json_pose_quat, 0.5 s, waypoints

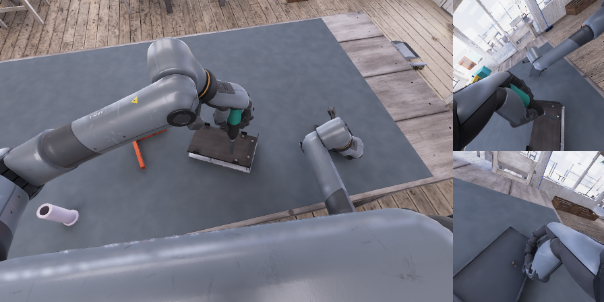R 417 -470 2, 23 -8 -97, -30 -95 0, 0, tips 17 37 107, 24 52 109, 6 44 65, -13 42 58. L 407 -62 255, -1 -1 -100, -26 97 -1, 25, tips 17 -26 124, 25 -67 125, 6 -68 124, -14 -61 121. Base. Camera 113 -8 691, 45 -6 -89, -13 -99 0
{"right": {"position": [0.417, -0.470, 0.002], "rotation": [0.019, 0.981, -0.153, 0.122], "gripper": 0.000, "thumb": [0.017, 0.037, 0.107], "index": [0.024, 0.052, 0.109], "middle": [0.006, 0.044, 0.065], "ring": [-0.013, 0.042, 0.058]}, "left": {"position": [0.407, -0.062, 0.255], "rotation": [0.004, 0.129, -0.992, 0.005], "gripper": 0.025, "thumb": [0.017, -0.026, 0.124], "index": [0.025, -0.067, 0.125], "middle": [0.006, -0.068, 0.124], "ring": [-0.014, -0.061, 0.121]}, "base": [0.000, 0.000, 0.000]}

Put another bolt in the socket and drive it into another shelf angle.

{"right": {"thumb": [0.018, 0.041, 0.105], "index": [0.024, 0.048, 0.107], "middle": [0.006, 0.045, 0.064], "ring": [-0.013, 0.043, 0.057]}, "left": {"position": [0.407, -0.062, 0.256], "rotation": [0.004, 0.125, -0.992, 0.006], "gripper": 0.010, "thumb": [0.022, -0.065, 0.108], "index": [0.023, -0.043, 0.116], "middle": [0.005, -0.054, 0.118]}, "base": [0.000, 0.000, 0.001]}
